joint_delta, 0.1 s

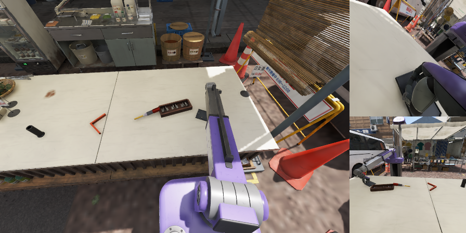R joints 13 74 286 -11 -107 161, 666 -190 765, 3 1 -100, -99 -10 -3, 0, tips 18 43 102, 20 54 102, 7 33 70, -8 29 64, -17 31 56. Torso joints 683. Base. Head -5 54. Camera 30 164 1653, 58 -5 -81, -9 -100 0

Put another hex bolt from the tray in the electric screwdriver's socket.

R493508496504491506500t500502499i500498499m500500502r500501499l501500502 B500500500
